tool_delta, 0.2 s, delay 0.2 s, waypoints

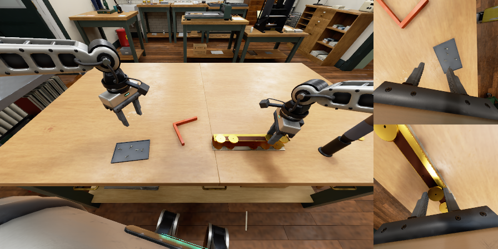R 340 405 297, 0 100 0, 35 0 94, 38. L -200 322 326, 0 100 0, -48 0 -88, 56. Base. Head 14 48. Camera 477, 0 74 67, 100 0 0

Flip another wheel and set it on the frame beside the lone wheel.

R499499503500500499490 L500500500501502500500 B500500500 E499500
